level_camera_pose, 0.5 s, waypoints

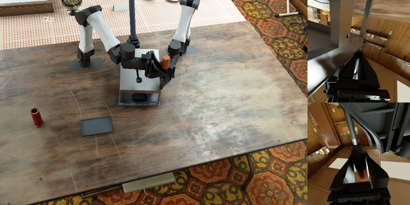R 144 1064 1044, 100 0 -2, 2 2 100, 36. L 145 1168 1045, -34 11 -93, 94 0 -34, 10. Camera 2071, 7 78 63, 100 -9 0
R536766511600500498502502600036 L536792511466511407594500466010

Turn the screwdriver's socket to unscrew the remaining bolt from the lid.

R536766511600501498502502600026 L536792511466511407594500465025
